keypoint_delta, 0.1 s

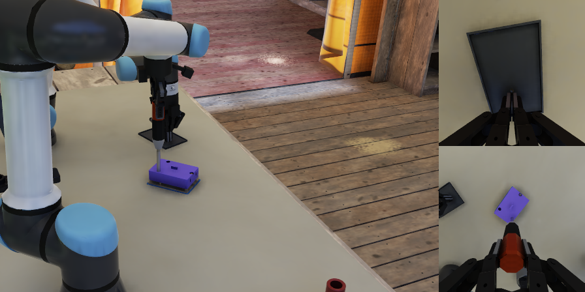R -141 631 1460, 0 100 1, 26 1 -97, 32. L -138 847 1739, 2 100 -3, 81 0 58, 2. Camera 876, 2 45 89, 100 -4 0

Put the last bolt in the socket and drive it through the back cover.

R499504499503500492499500511 L500500500496500497504500503
